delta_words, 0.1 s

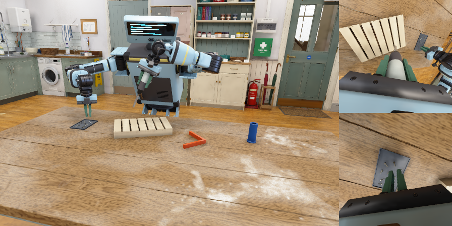R -481 436 1289, 0 100 0, 95 0 32, 9. L -137 223 1194, -39 91 10, -89 -41 21, 35. Base. Camera 491, 1 31 95, 100 -2 0

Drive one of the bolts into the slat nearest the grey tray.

R right 0 open 1 L left 53 up 2 away 12 tipleft 2 close 10 B500500500
